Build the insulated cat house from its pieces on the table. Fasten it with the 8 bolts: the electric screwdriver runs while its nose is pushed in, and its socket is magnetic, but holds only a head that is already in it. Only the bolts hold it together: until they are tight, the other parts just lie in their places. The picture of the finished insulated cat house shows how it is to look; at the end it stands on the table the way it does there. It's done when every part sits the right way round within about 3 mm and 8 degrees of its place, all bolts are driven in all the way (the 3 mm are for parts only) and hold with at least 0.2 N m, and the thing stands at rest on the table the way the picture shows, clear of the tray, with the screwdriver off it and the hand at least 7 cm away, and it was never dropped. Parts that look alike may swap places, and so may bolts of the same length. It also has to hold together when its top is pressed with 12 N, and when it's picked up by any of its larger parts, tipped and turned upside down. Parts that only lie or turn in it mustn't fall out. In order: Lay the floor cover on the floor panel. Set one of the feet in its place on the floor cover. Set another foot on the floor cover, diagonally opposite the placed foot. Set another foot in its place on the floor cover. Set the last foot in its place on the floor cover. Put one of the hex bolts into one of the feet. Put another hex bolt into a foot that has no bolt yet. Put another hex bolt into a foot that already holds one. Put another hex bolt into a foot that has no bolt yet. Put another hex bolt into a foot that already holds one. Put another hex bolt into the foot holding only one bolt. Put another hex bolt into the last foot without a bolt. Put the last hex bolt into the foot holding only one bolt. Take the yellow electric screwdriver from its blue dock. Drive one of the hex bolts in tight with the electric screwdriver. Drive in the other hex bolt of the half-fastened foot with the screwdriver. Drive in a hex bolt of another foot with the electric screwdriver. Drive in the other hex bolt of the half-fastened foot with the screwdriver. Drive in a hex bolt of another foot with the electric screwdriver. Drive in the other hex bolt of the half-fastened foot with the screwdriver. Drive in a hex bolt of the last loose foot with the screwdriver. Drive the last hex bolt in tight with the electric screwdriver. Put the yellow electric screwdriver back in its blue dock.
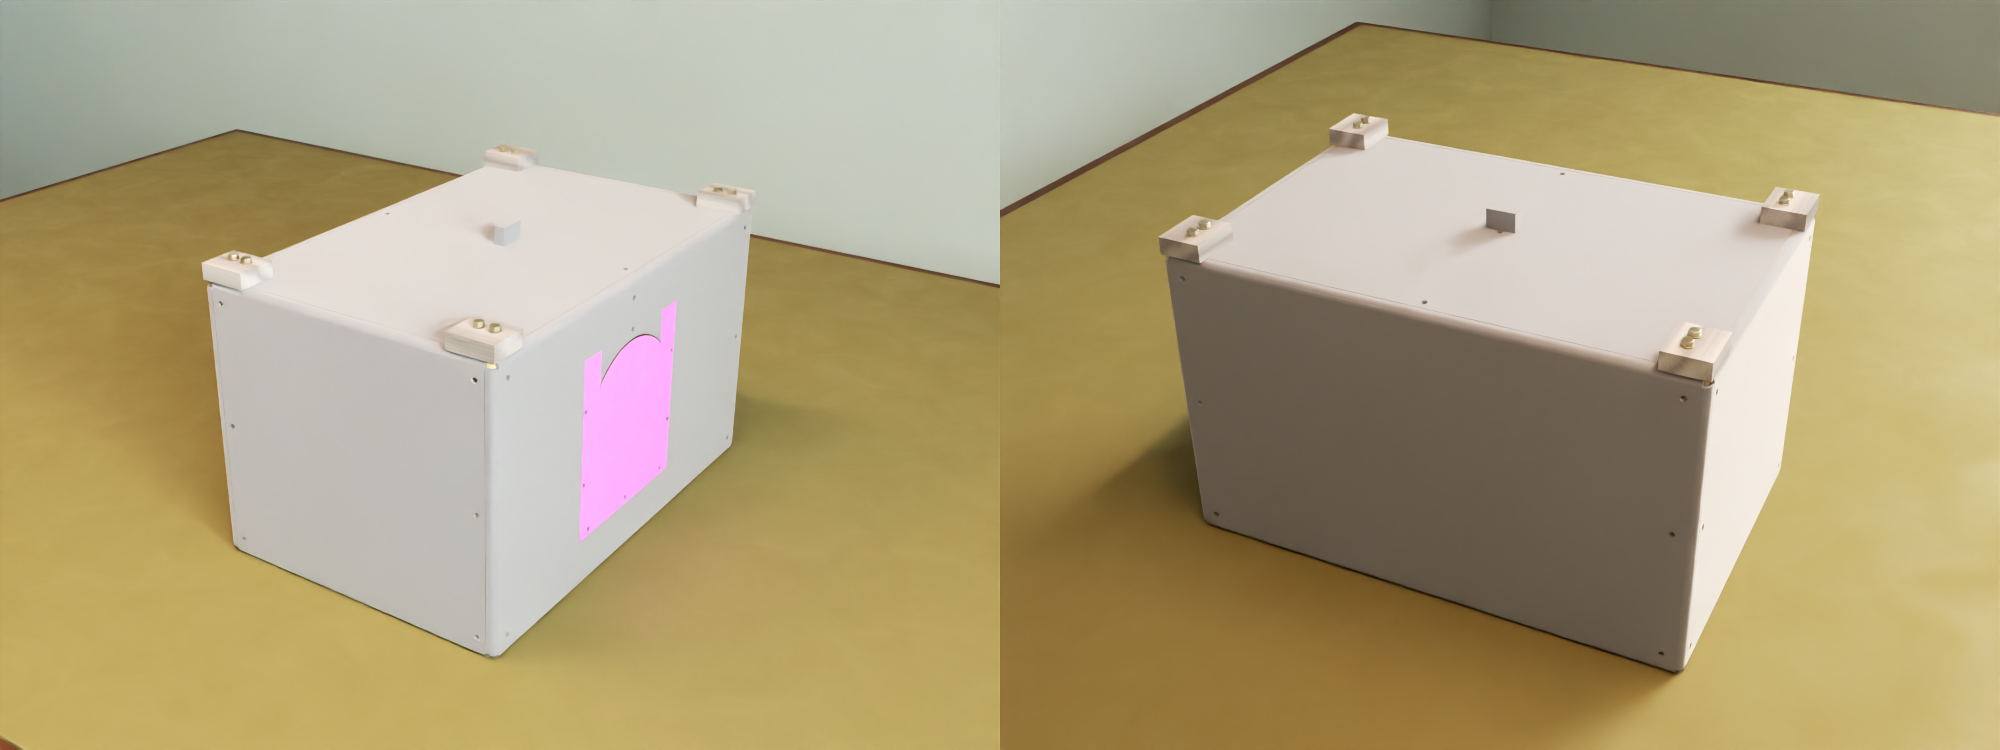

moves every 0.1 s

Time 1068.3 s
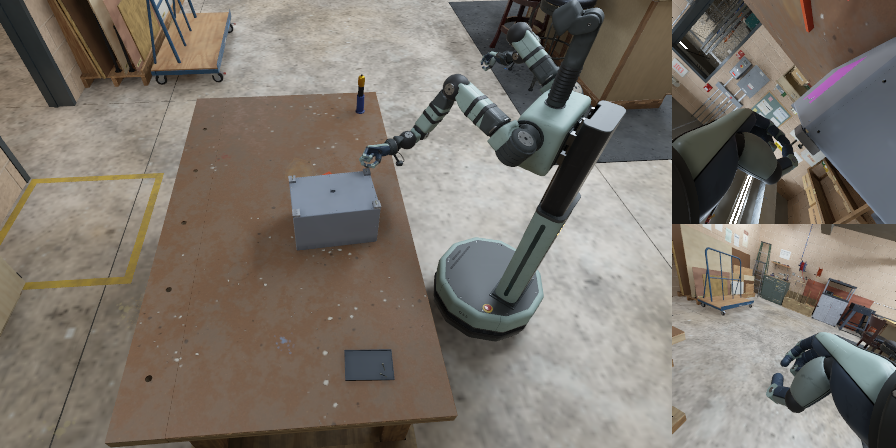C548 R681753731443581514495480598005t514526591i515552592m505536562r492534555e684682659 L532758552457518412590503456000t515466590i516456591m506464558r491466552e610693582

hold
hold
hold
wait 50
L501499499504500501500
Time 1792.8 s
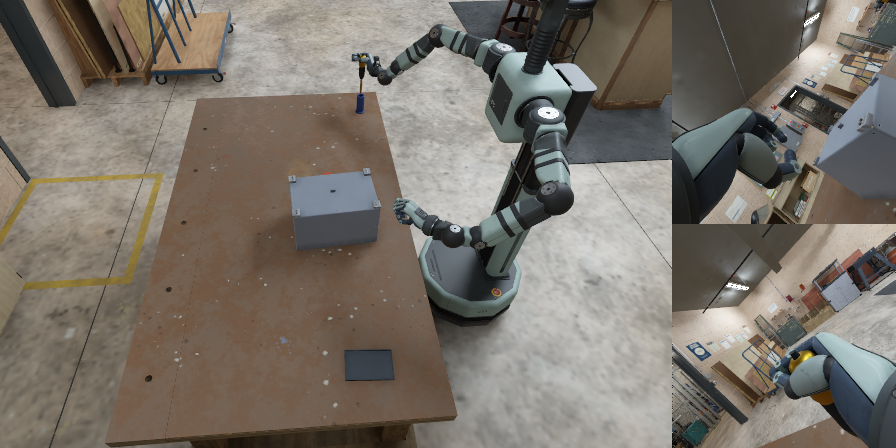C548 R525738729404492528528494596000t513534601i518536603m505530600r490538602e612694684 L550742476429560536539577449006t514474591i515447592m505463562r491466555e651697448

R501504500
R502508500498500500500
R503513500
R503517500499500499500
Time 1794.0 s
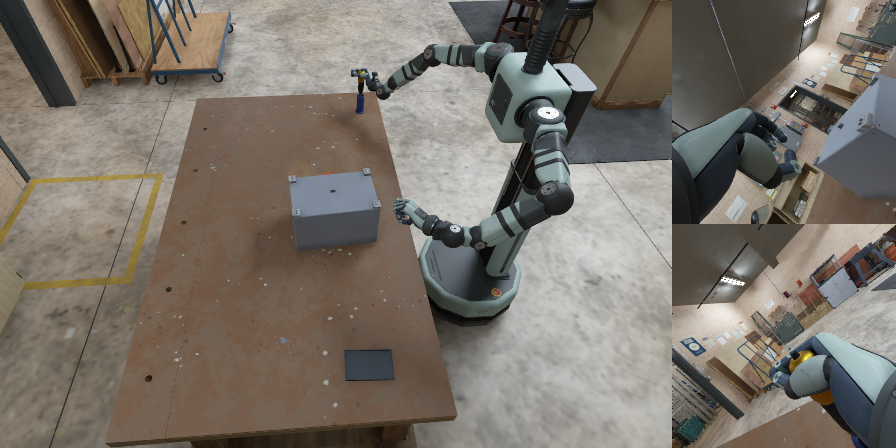C548 R525758730404493528528495596000t513534601i518536603m505530600r490538602e608711677 L550742476429560536539577449006t514474591i515447592m505463562r491466555e651697448

hold
hold
R501498500
hold
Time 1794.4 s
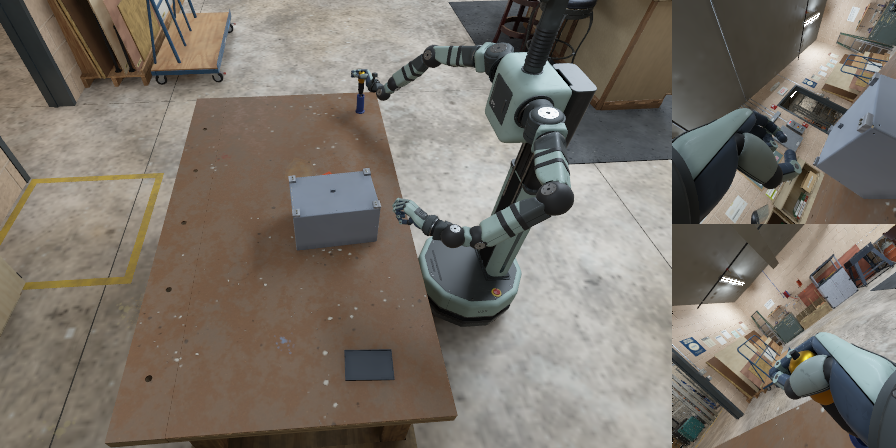C548 R525759730404493528528495596000t513534601i518536603m505530600r490538602e608712676 L550741476429560536539577449006t514474591i515447592m505463562r491466555e651697448

hold
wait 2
Rt505527484i497482489
R501500500
R501501500
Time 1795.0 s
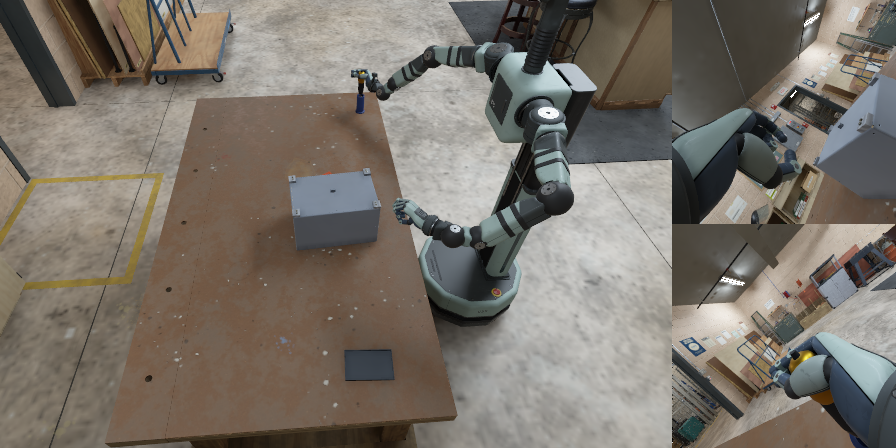C548 R525759730404493528528495596000t513536601i518539604m505530600r490538602e608712676 L550742476429560536539577449006t514474591i515447592m505463562r491466555e651697448

R501502499t504525485i496479487m500498499
R502503499
R502504499
R501504500t504524486
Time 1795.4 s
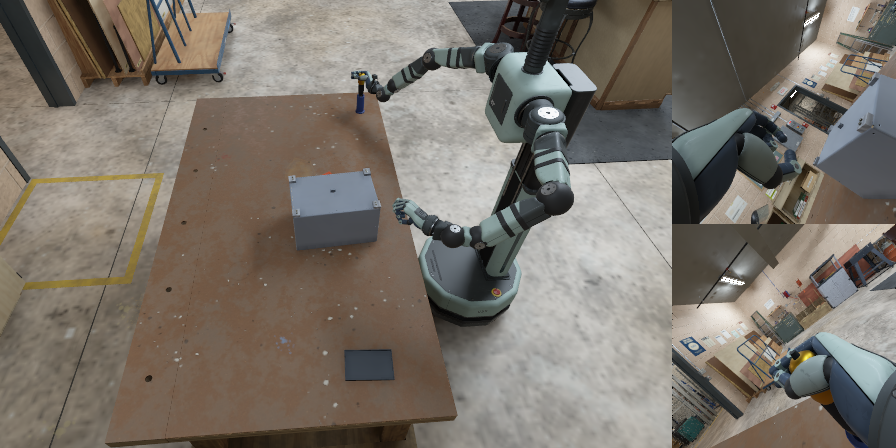C548 R525762730404493528528495596000t513537600i518538604m504529599r490538602e608714675 L550742476429560536539577449006t514474591i515447592m505463562r491466555e651697448

R501503500
R501504500
R502503500
R502503499
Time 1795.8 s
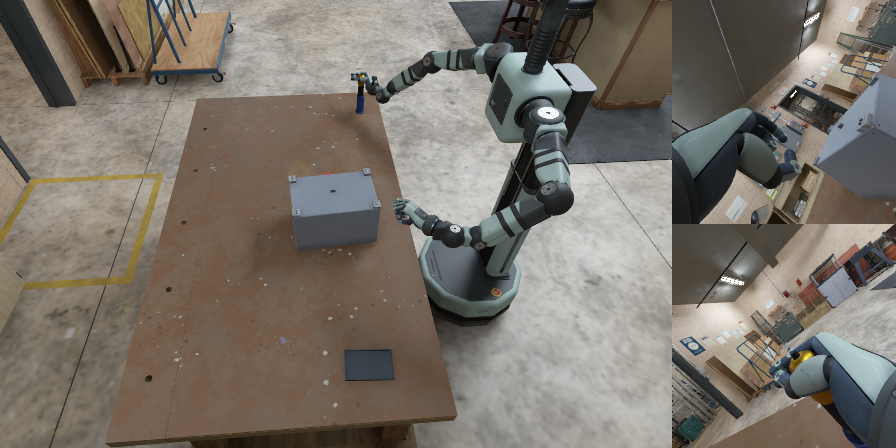C548 R525764730404493528528495596000t512537600i518538604m504529599r490538602e608717674 L550742476429560536539577449006t514474591i515447592m505463562r491466555e651697448

R501503499
R501503500
R501503500
hold
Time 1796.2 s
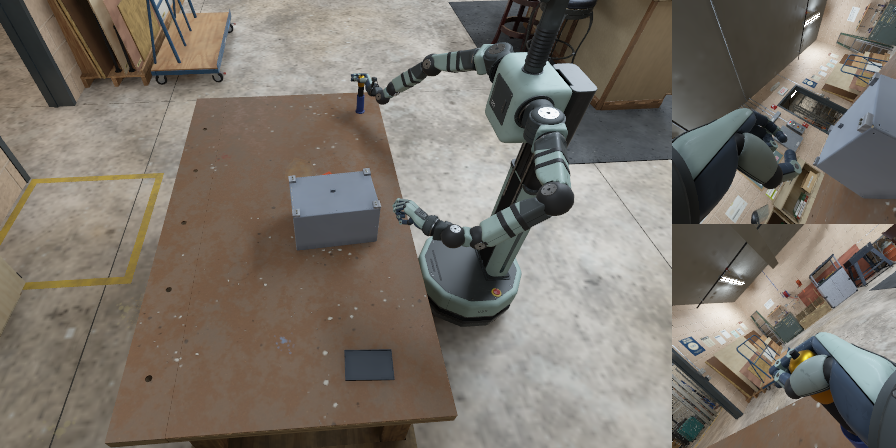C548 R525765730404493528528495596000t512537600i518538604m504529599r490538602e607719672 L550741476429560536539577449006t514474591i515447592m505463562r491466555e651697448

R501498500
hold
hold
hold
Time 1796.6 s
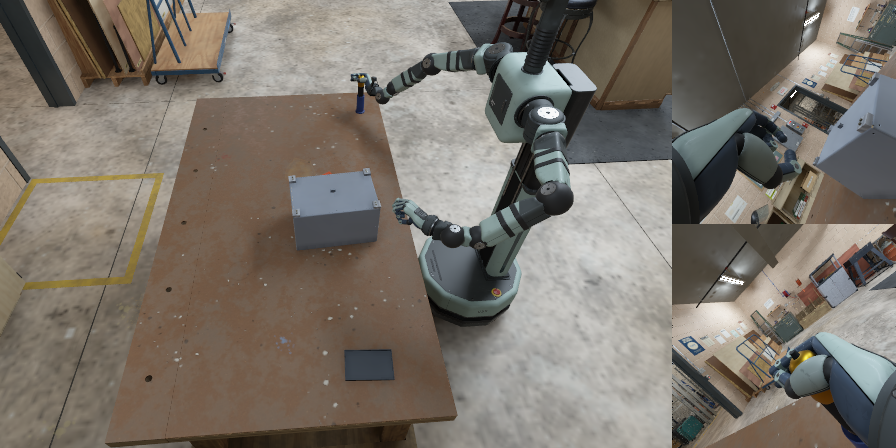C548 R525765730404494528528496596000t512538600i518538604m504529599r490538602e607719672 L550742476429560536539577449006t514474591i515447592m505463562r491466555e651697448

hold
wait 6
R502499500t504520489i496482490
Rt502509496i498492496m500499500
Rt500499500i500499500m500501500
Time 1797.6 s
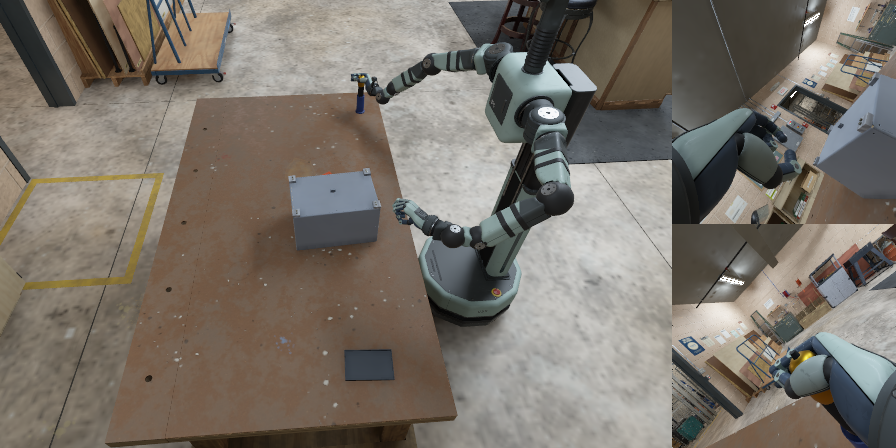C548 R525765730404493528528495596000t513537600i518540605m504529599r490538602e607719673 L550742476429560536539577449006t514474591i515447592m505463562r491466555e651697448

Ri500499500r500501500
Ri500499499m500502500r500502500
Rt499500500i500500499
Rt499497500i500502499m500505501r500504500
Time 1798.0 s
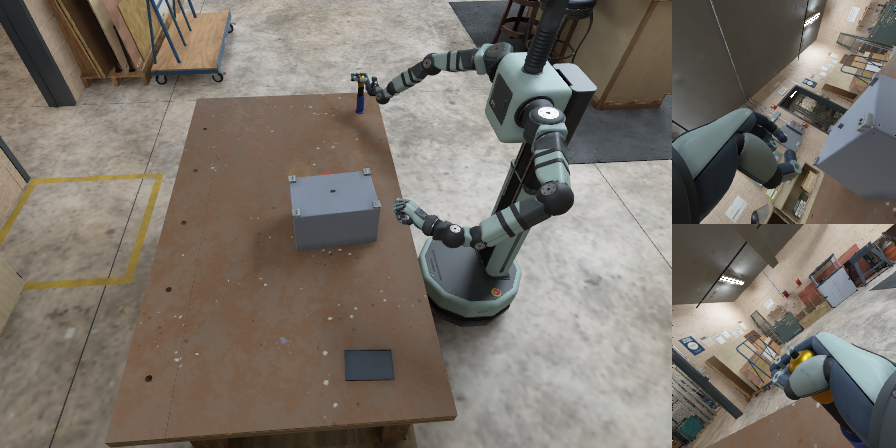C548 R525765730404493528528495596000t514536600i519543605m505530599r490539602e608719673 L550742476429560536539577449006t514474591i515447592m505463562r491466555e651697448

Rt498491502i500507499m499511503r500507500
Rt498483504i500513500m499520506r500517502
Rt498481504i500514500m500522505r500517500
Rt499482503i499514501m499520504
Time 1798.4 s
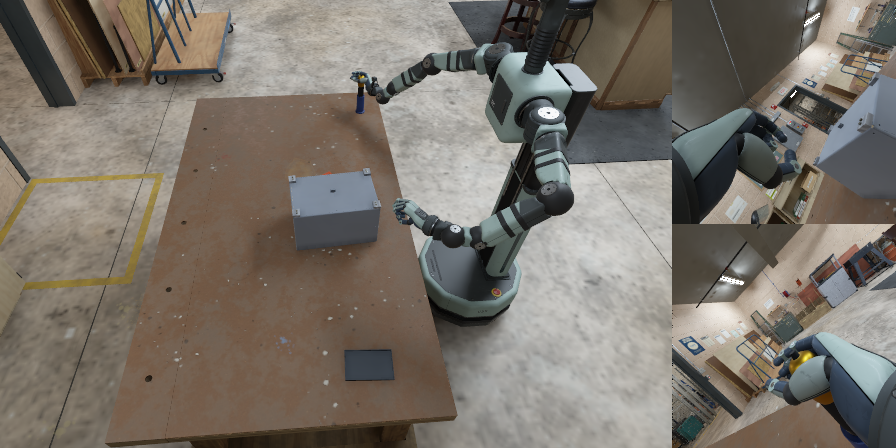C548 R525765730404494528528495596020t512520604i519555605m504551604r490556603e608719673 L550742476429560536539577449006t514474591i515447592m505463562r491466555e651697448

Rt500485501i499513500m500517501r500510499
R501499500500500501500t501487500i499512500m500516501r500511500
Rt501487500i499512500m500515500r500512500
Rt500488500i499511500m500513500r500513500
